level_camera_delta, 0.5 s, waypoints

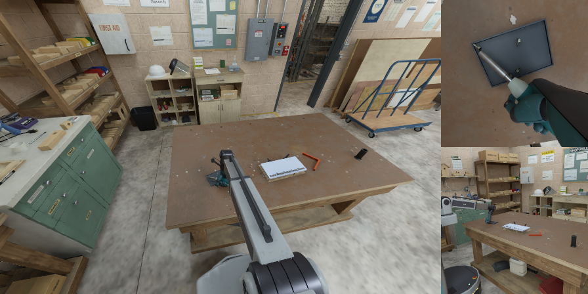R -11 839 525, -38 46 -80, 38 87 32, 0, tips 36 65 102, 19 31 74, 5 28 74, -9 26 68, -20 27 68. Base. Camera 872, 0 67 74, 100 0 0

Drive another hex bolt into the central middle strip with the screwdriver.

R510466494494500489500t498503499i501498494m500501501r501500494l503500484 B500500500
